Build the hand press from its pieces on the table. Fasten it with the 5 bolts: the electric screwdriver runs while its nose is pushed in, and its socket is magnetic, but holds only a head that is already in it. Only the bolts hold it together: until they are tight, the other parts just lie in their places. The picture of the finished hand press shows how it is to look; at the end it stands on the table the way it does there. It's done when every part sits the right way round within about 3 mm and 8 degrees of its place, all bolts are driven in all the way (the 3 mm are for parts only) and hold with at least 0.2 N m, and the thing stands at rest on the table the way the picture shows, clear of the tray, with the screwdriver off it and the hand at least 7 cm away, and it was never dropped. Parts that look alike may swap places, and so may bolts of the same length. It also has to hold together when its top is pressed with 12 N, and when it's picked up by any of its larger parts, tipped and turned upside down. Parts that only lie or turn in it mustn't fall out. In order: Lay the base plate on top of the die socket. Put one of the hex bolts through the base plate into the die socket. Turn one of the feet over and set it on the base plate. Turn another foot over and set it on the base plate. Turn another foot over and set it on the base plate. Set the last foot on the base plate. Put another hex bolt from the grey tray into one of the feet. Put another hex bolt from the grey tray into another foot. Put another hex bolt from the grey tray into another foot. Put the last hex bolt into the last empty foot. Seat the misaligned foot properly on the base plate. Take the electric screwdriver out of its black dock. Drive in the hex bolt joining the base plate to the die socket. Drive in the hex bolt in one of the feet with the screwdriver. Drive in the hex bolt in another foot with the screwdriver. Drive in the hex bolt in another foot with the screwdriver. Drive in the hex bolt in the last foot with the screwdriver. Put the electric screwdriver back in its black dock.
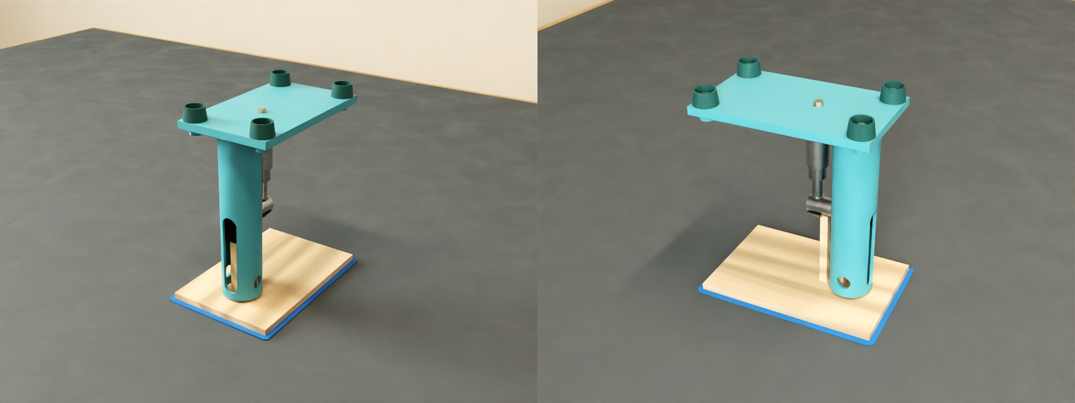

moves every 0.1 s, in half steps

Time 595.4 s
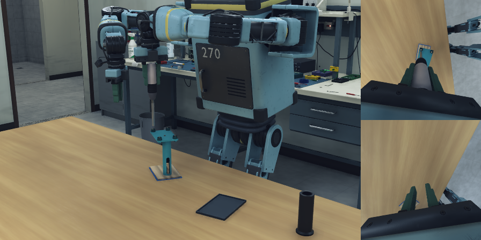C516 R438608707500600500526500597024e426534780 L474584666501600500596499526032e534533618

L497508513
L498510509
L500512503
L500508500
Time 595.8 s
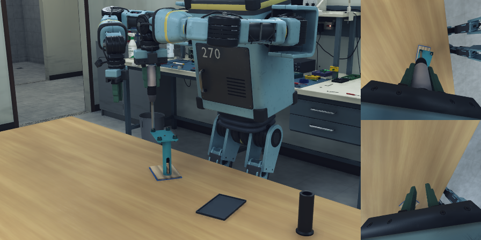C516 R438608707500600500526500597024e426534780 L474587668501600499596499526032e533534619

L500504500
L500502500
hold
hold
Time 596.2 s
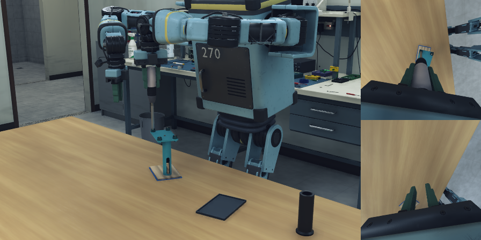C516 R438608707500600500526500597024e426534780 L474587668501600499597499526032e533534619

L501502498500500500500
hold
hold
hold
hold
